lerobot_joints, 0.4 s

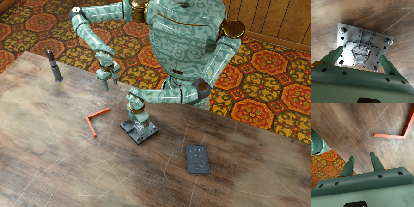R joints 105 61 -99 124 118 -101 24, 427 -260 123, 0 0 -100, 94 -35 0, 47. L joints 80 -4 -75 63 100 -114 -106, 542 -50 41, 0 0 -100, 44 90 0, 110. Torso joints 242. Base. Camera 1304 406 1279, -57 -27 -77, -41 91 -2
{"right_j1.pos": 105.0, "right_j2.pos": 61.5, "right_j3.pos": -99.2, "right_j4.pos": 124.5, "right_j5.pos": 118.4, "right_j6.pos": -100.7, "right_j7.pos": 24.4, "right_grip.pos": 42, "left_j1.pos": 79.6, "left_j2.pos": -3.6, "left_j3.pos": -75.3, "left_j4.pos": 62.6, "left_j5.pos": 100.1, "left_j6.pos": -113.9, "left_j7.pos": -106.4, "left_grip.pos": 100, "t1.pos": 241.7, "forward.pos": 0.0, "left.pos": 0.0, "turn_left.pos": 0.0}

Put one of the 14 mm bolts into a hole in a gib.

{"right_j1.pos": 105.0, "right_j2.pos": 61.4, "right_j3.pos": -99.2, "right_j4.pos": 124.4, "right_j5.pos": 118.4, "right_j6.pos": -100.7, "right_j7.pos": 24.5, "right_grip.pos": 42, "left_j1.pos": 83.5, "left_j2.pos": 2.1, "left_j3.pos": -74.3, "left_j4.pos": 69.8, "left_j5.pos": 109.8, "left_j6.pos": -120.2, "left_j7.pos": -97.2, "left_grip.pos": 27, "t1.pos": 241.8, "forward.pos": -0.1, "left.pos": -0.2, "turn_left.pos": 0.0}
